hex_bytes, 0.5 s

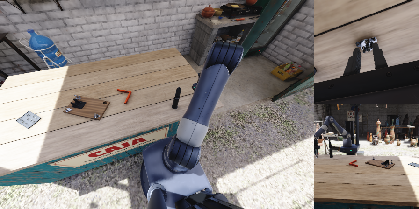R 320 659 552, 0 100 0, 96 0 28, 26. Base. Camera 1469, 0 82 57, 100 0 0

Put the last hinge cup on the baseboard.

8017FC8EB8017FE80EC38800800800
